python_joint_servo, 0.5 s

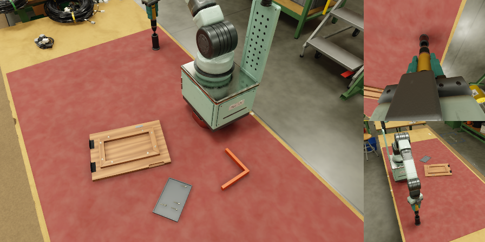R joints 91 50 -2 76 2 55 -21, -21 -619 968, 0 0 -100, -95 -31 0, 32. Camera 552 655 1690, -33 -57 -76, -86 51 -1
arm.servo_j([1.588, 0.870, -0.027, 1.318, 0.028, 0.956, -0.367])
arm.gripper.move(0.032)

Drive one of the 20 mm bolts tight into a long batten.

arm.servo_j([1.560, 0.702, 0.015, 1.445, -0.007, 0.996, -0.391])
arm.gripper.move(0.000)
